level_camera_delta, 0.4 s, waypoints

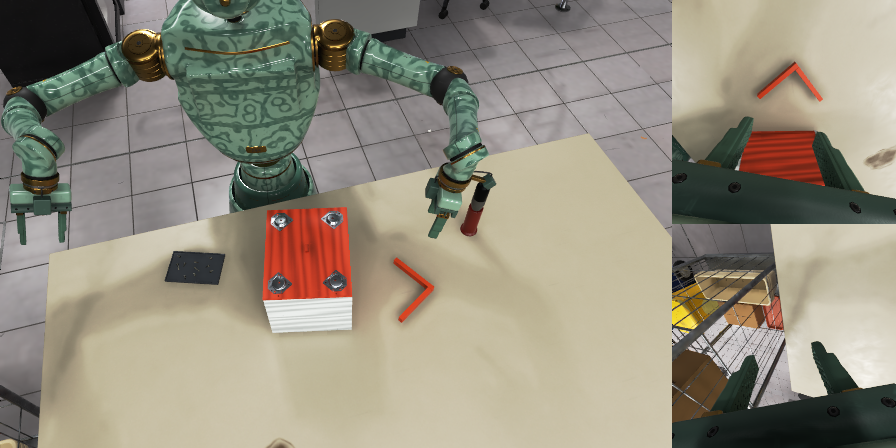R -662 924 627, -23 85 -47, 84 42 35, 62. L 213 971 695, -19 97 -12, -12 -15 -98, 70. Base. Camera 1219, -1 82 58, 100 2 0

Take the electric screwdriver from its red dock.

R500500500 L567499538510434515500 B500500500
